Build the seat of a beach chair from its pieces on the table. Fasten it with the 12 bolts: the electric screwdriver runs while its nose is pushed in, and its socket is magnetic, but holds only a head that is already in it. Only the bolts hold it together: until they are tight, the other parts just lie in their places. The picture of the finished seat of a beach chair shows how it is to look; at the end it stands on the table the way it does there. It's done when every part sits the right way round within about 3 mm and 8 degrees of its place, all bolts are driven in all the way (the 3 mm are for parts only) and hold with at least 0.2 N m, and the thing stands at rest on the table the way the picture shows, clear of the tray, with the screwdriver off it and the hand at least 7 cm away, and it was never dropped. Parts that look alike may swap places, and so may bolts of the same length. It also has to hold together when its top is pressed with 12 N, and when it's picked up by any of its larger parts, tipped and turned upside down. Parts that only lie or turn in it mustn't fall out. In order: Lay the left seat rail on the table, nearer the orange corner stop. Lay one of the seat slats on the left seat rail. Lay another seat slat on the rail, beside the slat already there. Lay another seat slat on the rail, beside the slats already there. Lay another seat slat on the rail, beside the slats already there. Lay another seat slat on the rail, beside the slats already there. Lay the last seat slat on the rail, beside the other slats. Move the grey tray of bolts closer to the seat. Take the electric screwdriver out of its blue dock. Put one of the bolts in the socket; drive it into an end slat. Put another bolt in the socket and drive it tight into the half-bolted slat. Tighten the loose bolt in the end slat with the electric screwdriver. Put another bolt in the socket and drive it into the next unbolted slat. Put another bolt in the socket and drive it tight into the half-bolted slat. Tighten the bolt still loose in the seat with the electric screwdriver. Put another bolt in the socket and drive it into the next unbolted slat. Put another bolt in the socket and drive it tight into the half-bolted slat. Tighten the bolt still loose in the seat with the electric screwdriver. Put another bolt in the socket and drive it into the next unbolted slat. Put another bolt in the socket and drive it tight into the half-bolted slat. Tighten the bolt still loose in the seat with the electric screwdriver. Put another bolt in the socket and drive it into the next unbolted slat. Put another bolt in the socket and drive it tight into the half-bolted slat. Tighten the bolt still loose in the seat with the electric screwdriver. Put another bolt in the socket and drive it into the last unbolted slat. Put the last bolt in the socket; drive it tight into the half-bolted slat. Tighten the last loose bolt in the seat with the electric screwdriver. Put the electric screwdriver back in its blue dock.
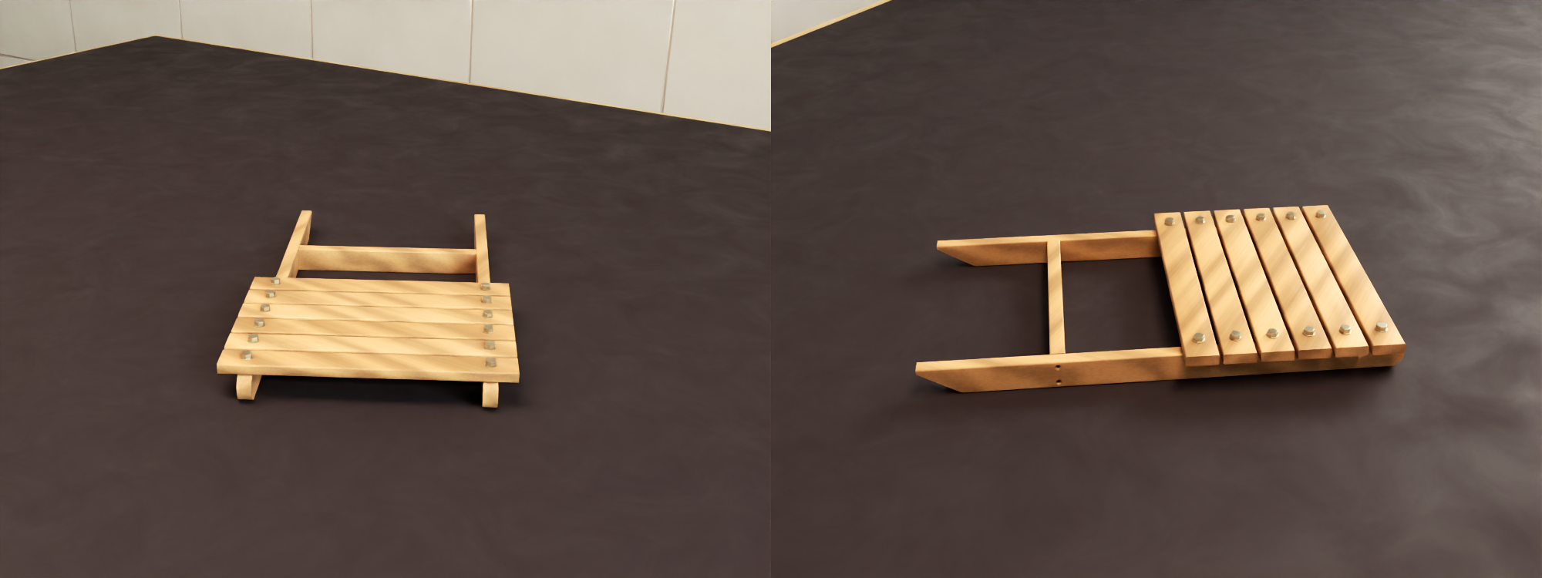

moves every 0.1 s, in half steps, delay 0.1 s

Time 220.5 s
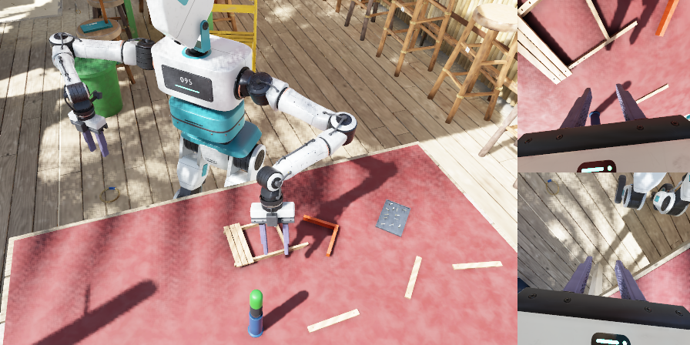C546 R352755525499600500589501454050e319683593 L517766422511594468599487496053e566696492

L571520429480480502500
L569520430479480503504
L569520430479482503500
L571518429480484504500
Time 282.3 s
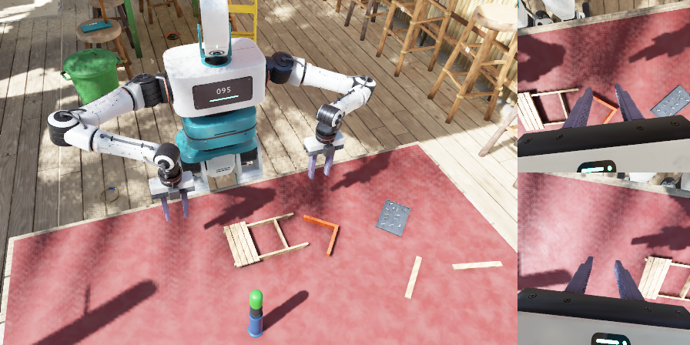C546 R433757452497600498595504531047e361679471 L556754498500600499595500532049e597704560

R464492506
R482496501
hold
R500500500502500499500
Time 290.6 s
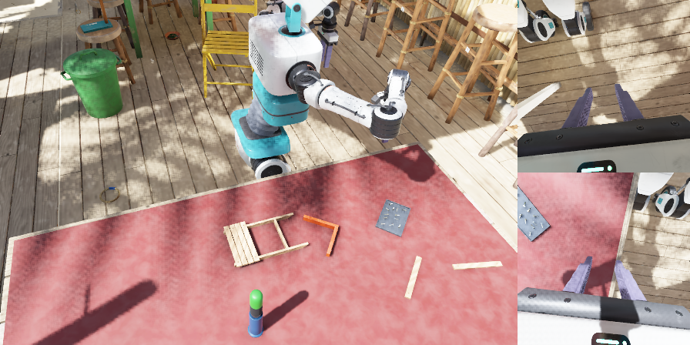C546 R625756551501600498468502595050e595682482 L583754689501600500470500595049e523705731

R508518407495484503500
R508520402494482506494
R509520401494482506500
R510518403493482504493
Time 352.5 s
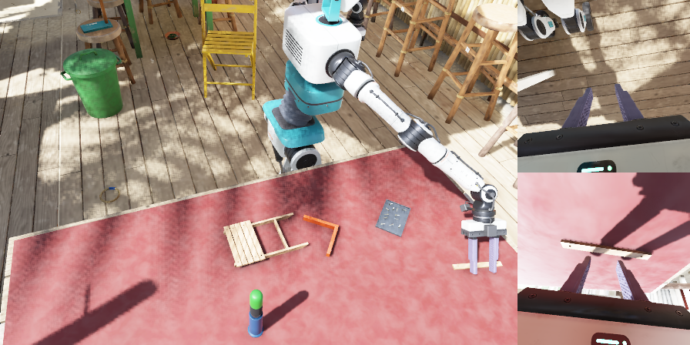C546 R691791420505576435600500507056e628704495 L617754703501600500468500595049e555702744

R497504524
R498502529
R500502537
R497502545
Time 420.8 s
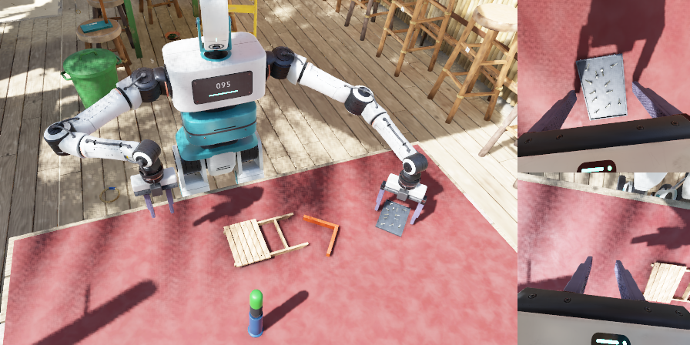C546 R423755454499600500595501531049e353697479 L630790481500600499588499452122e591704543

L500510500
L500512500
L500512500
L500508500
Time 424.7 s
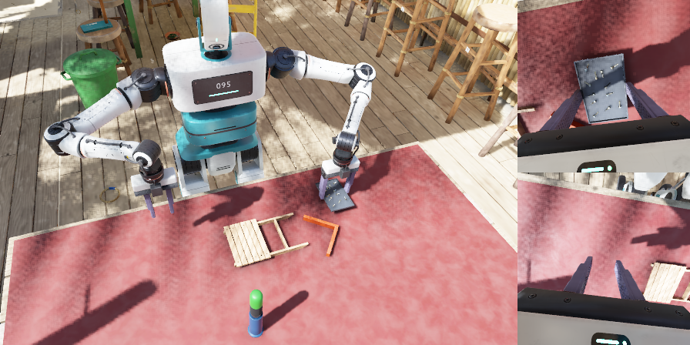C546 R424755454499600500595501531049e353697479 L575786503500600499595500532096e598700572

L500508500
hold
L500496500
hold
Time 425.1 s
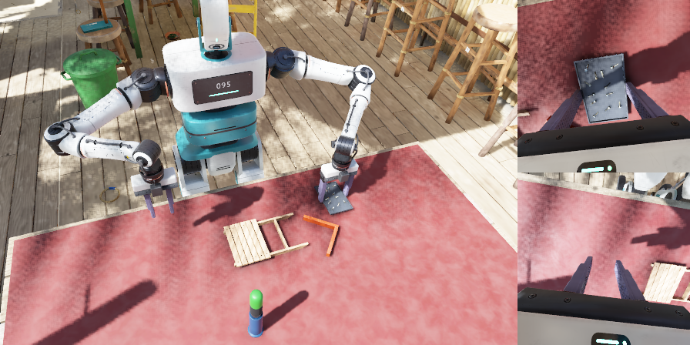C546 R424755454499600500595501531049e353697479 L575790503500600499595501532096e597701572

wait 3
L500496500
L500498500
L500502500
L497504499
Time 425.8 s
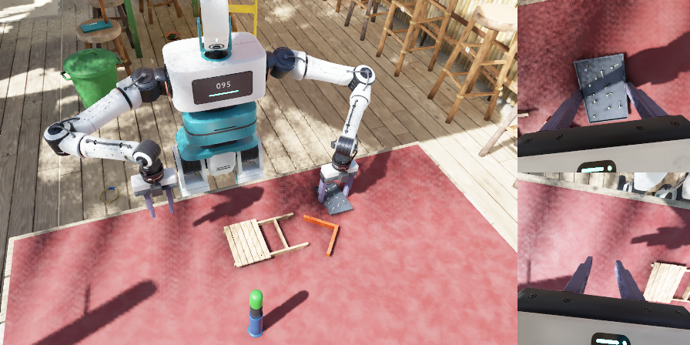C546 R423755454499600500595501531049e353697479 L575791503500600499595501532096e597701572

L497504499
L500504500
hold
L501504502500500500526
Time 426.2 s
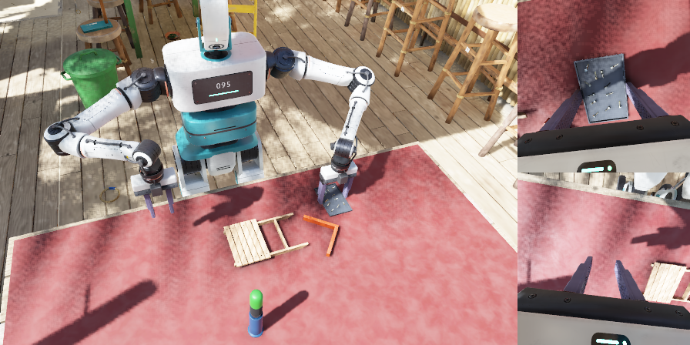C546 R423755454499600500595501531049e353697479 L575792503500600499595500532096e597702571

hold
hold
L501504502
hold
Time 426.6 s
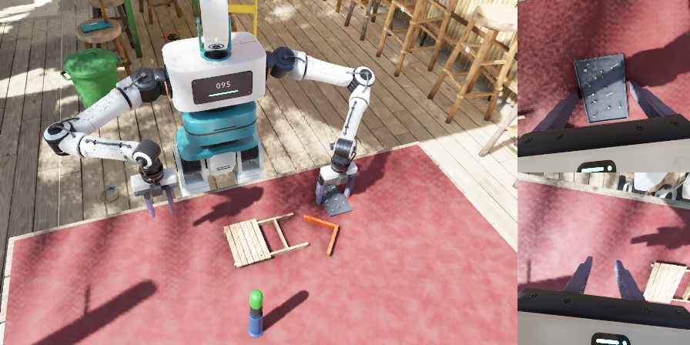C546 R423755454499600500595501531049e353697479 L575793503501600499595500532121e597702571

hold
hold
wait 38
R503498496500500500505 L500498500
R514498488497500499500 L500488500
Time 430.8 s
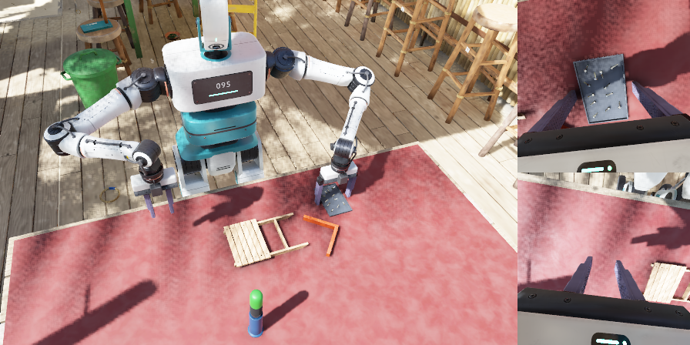C546 R423755454499600500595501531049e353697479 L575793503500600499595500532122e597702571

R529498475492500498504 L499472498500500500496
R547496456486500496500 L495450498
R561492441483500494500 L488434495500500500479e506474503
R571490434480500493500 L476426493
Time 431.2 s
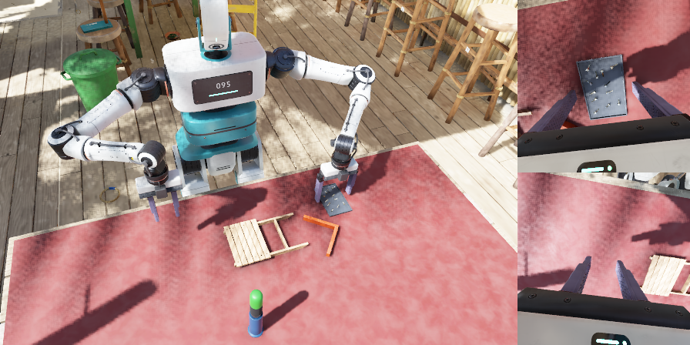C546 R430755448501600494595501531054e357698475 L574787503500600499595500532122e597700572

R573492430478500494504 L461424492501500502460
R574492427478500494500e556502465 L449424487501500502460
R575492429478500494507 L445424487500500500460
R575492429478500494500 L445426487500500500464
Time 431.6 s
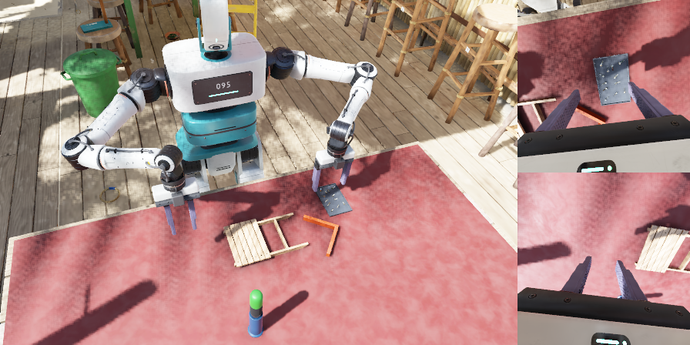C546 R446752433506598480595501530053e370700467 L566770501500600499595500532094e598696569

R575492429477500492509 L453436489501500502468
R575490429477500492500 L466454492
R575490429477500492500 L478470494
R577490428478500494500
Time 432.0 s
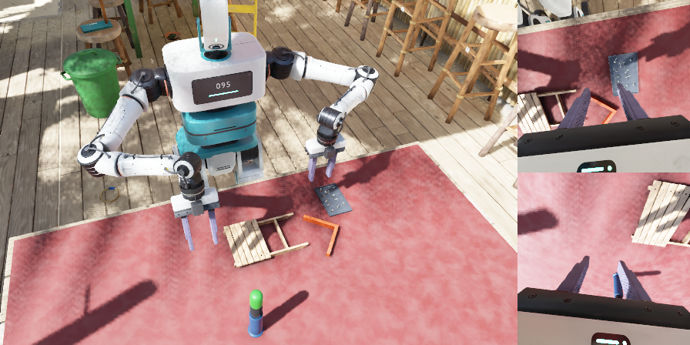C546 R463750418511593465595500530062e383702461 L556756498500600499595501532050e598696562

R578490430478500494505e562496484 L497498499
R576488431477500492500
R574488432477500492500
R571488434478500494500
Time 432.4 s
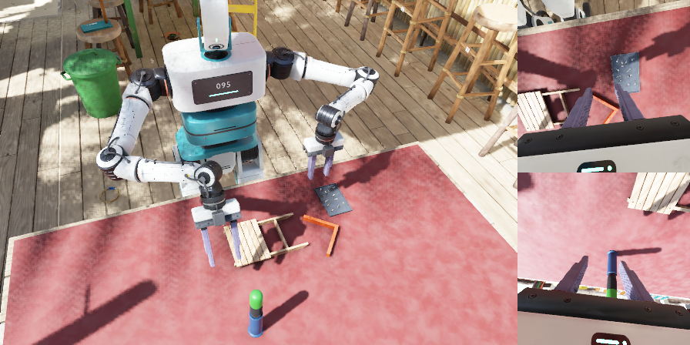C546 R480748403515586451595500530067e398701458 L555754498500600499595501532050e597695560

R561490441481500494503
R545492457485500494500
R527496474491498496500
R512498489495498498500
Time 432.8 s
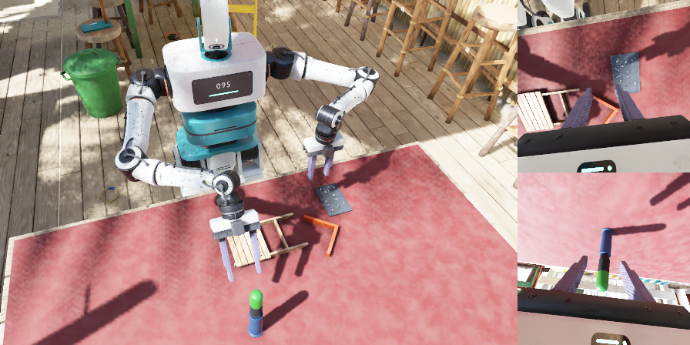C546 R494746391519578440596500530070e410702458 L555754498499600499595501532050e597695560

R504500498497500499500
hold
hold
hold
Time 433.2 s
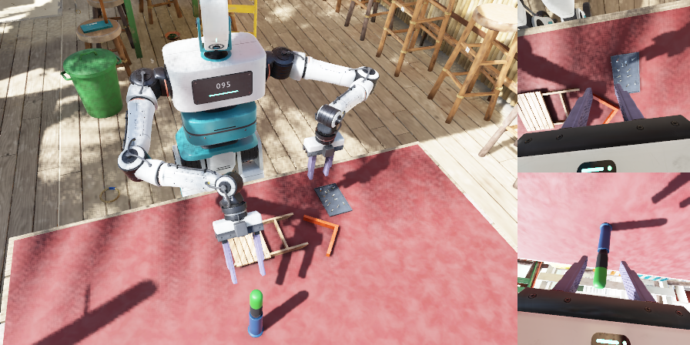C546 R495746389519577439595500530070e411702458 L555754498499600499595501532050e597695560

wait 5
R500502496
R502506487
R507514476
R512524459
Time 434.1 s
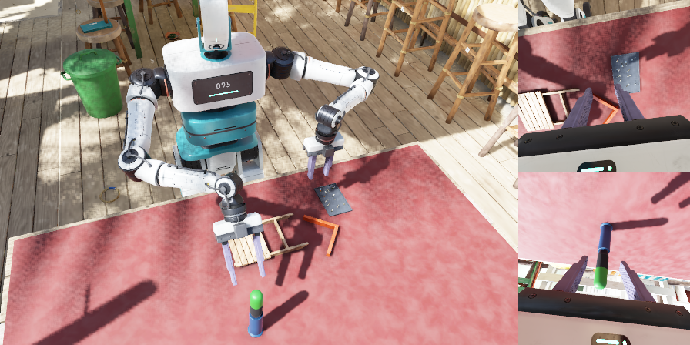C546 R495746388519577439595500530070e412702458 L555754498499600499595501532050e598695560

R514530451
R515532453
R514530456
R512528459
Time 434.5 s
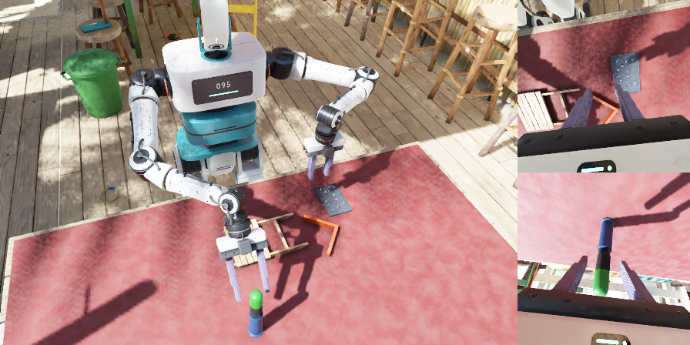C546 R499753379519577439595500530070e420703459 L555754498499600499595501532050e597695560

R511526462
R509522467
R508514477
R505508488
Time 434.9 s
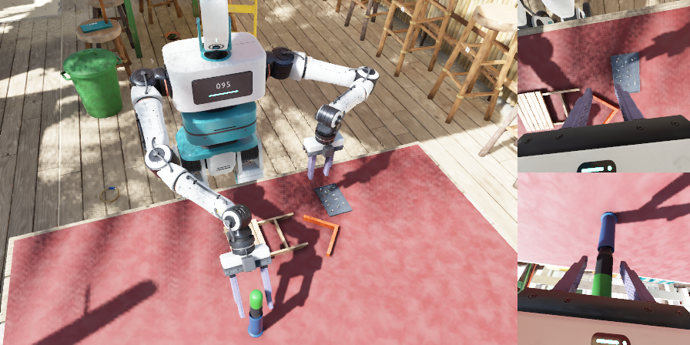C546 R501759371519577439595500530070e431703462 L555754498500600499595501532050e597695560

R502504495
hold
hold
R500500500500500500460
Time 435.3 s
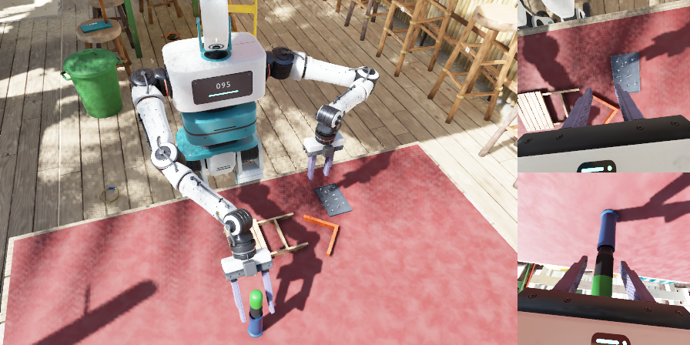C546 R502760369520577439595500530070e434703463 L555754498499600499595501532050e597695560

R499500498500500500460
R500500500500500500460
hold
R500500500500500500460
R499500498500500500465
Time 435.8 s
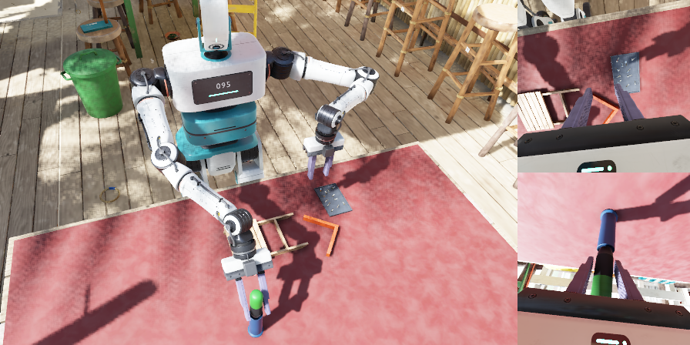C546 R502760369520577439595500530035e434703463 L555754498499600499595501532050e598695560

hold
hold
hold
hold
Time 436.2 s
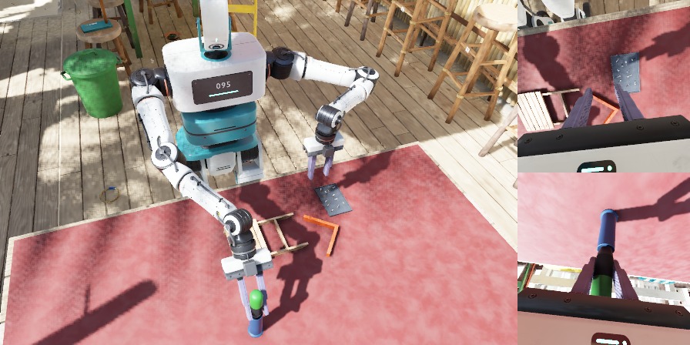C546 R502760369520577439595500530035e434702463 L555754498499600499595501532050e597695560

hold
R499496498
R499488498
R499472498
R500454500
R501438502
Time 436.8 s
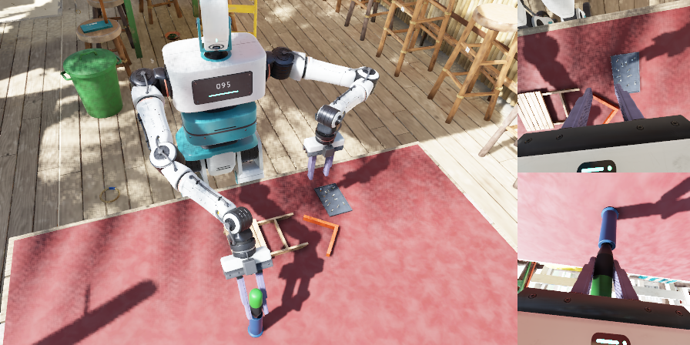C546 R501756368519577439595500530035e434702462 L555754498499600499595501532050e598695560

R503426501e489464488
R501424502 Le501498497
R499424503
R501424502
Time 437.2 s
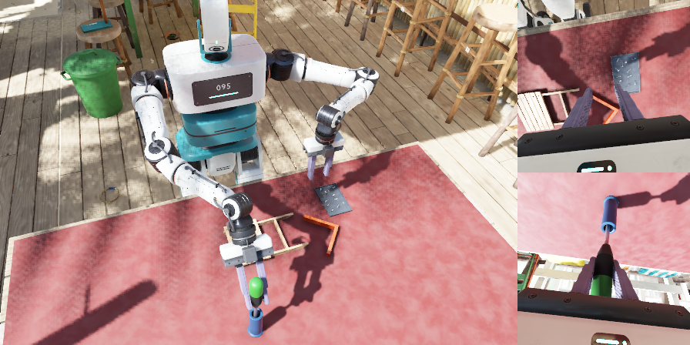C546 R502741369519577439595500530035e431695460 L555754498499600499595501532050e598696560

R501430502
R501446502
R500462500
R500480500
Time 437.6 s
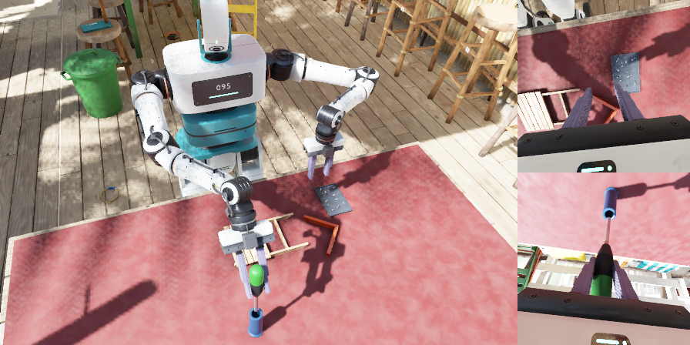C546 R502728369520577439595500530035e432688460 L555754498499600499595501532050e598695560

R500490500
hold
hold
R500498500
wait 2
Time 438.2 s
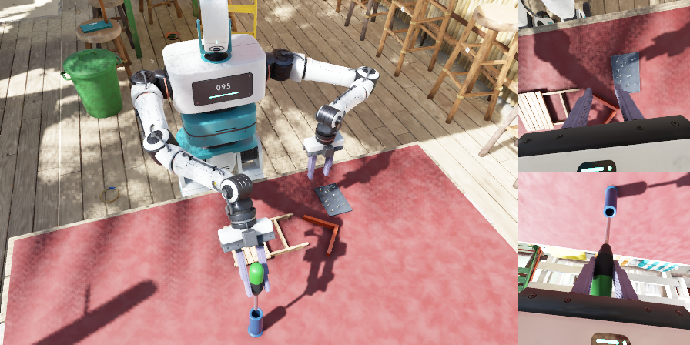C546 R502726369520577439595500530035e432687460 L555754498499600499595501532050e598695560

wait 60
L501500502500500500497
R499498510 L508508502500488500507
R498496522500498500500 L515520503500474500490
R495496541500494500500 L528536505500452500500
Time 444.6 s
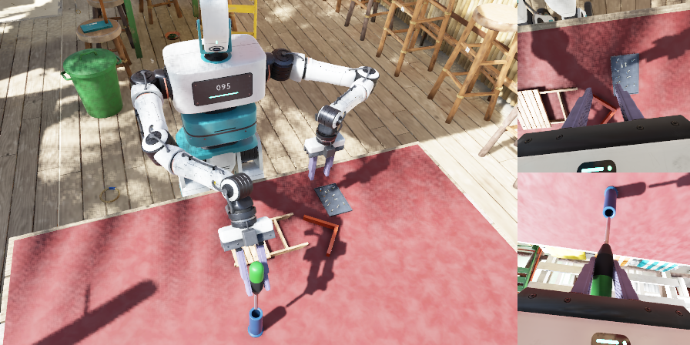C546 R502726370520577439595500530035e431687460 L556756498499600499593501538050e598695561

R493496561500492500500 L543550508502430499485
R489498572503492501500 L551560510502416499500
R491498576503490501500 L554566511500410500483
R492496577503490501500 L556568510499410498500
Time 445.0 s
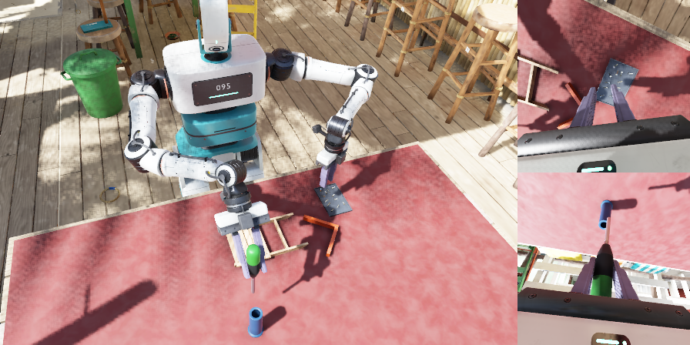C546 R500725383523577440593500536035e419691457 L566767500500600500559500581024e598697567

R492496577503490501500e457504496 L558566509499410498493
R492496577503490501500 L553564510499412498500e500502521
R492496577501490502500 L550560511500416500497
R492494577501490502500 L541546507499434498500
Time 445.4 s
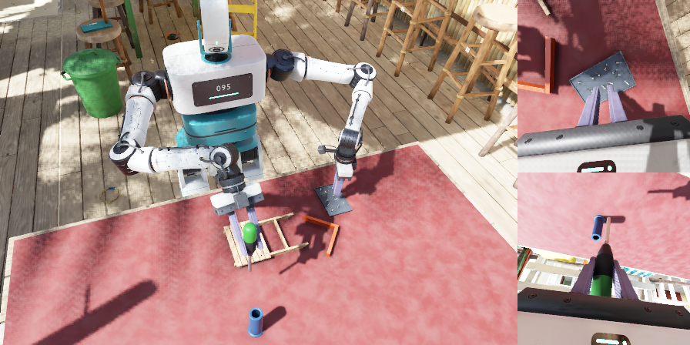C546 R498725400527577442590500543035e408693456 L578782502500600501495499600014e598699572

R491498578503492501500 L528532505499456498500
R492496577502492499500 L513514502499478498500
R493496579502490499500 L505504502
R493496579501490502500 L501500502500500500500
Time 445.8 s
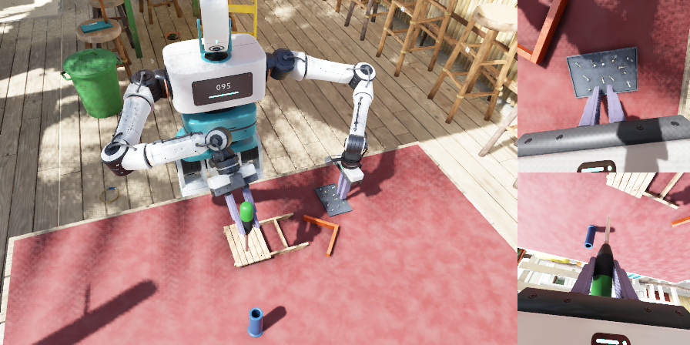C546 R495725418531577445587500549035e402694456 L583788503500600501466499594014e598699574

R492498577501490502500
R492498577500490500500
R492498577502490499500
R493496575502492499500
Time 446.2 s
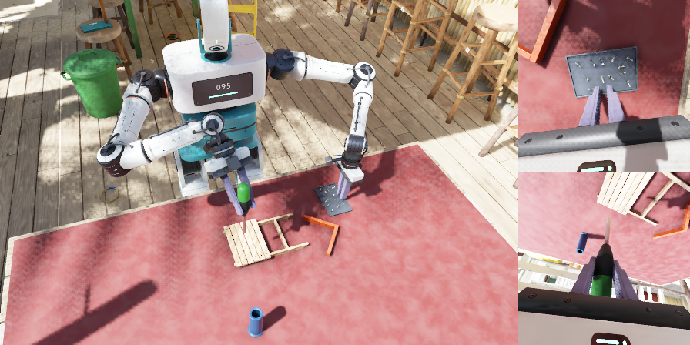C546 R493724435535577447583500556035e398696457 L583788503500600501466499594014e598699574

R493496570500492500500
R496498555500492500500e502494499
R497498536
R499498519
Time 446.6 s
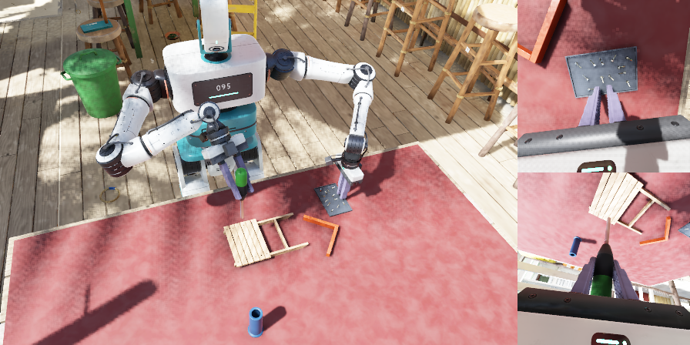C546 R492724448539577449580500560035e398696457 L583788503500600501467499594014e598700574

hold
hold
hold
hold
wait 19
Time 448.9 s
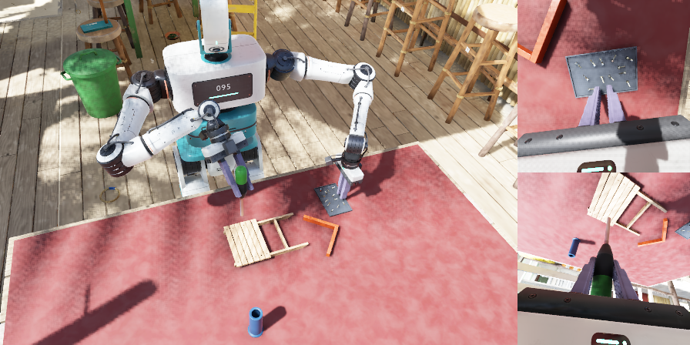C546 R492724450539577449580500560035e398696457 L583788503500600501467499594014e598700574

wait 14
L500500500500500500503
L496502497
L489506497498504501497
L487510498498506501500
L489512497499506498500
L494512497
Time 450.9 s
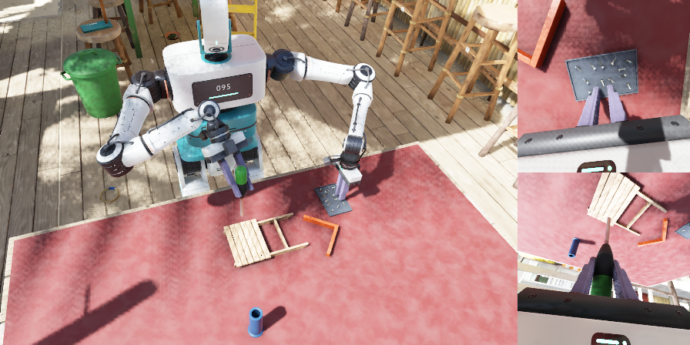C546 R492724450539577449580500560035e398696457 L582789503500600500469500595016e598701573

L497512499
L500512500
L500512500
L500508500
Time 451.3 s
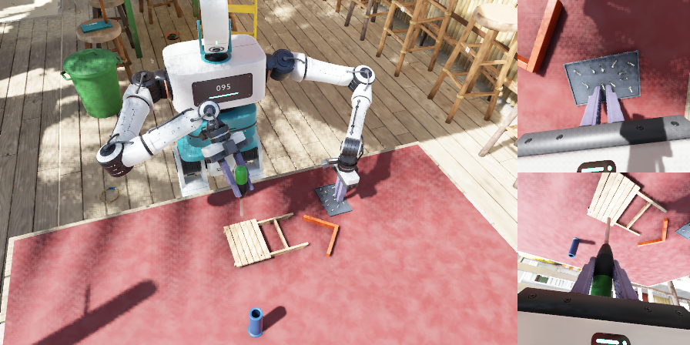C546 R492724450539577449580500560035e398696457 L581792502501600500470500595011e597702572

L500508500
hold
R500498500
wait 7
L500508500498500501489
hold
